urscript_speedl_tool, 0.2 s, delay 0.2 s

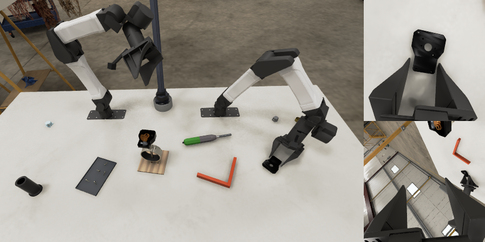R -152 376 527, 41 45 -79, 23 79 57, 75. L 368 700 396, -37 87 -32, -66 -1 75, 52. Camera 717, -3 75 66, 100 3 0

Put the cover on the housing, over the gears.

speedl(in_tool([0.000, 0.000, 0.000, 0.00, 0.00, 0.00]), a=5) # right
rq_move(0) # right
speedl(in_tool([0.000, 0.000, 0.000, 0.00, 0.00, 0.00]), a=5) # left
rq_move(123) # left
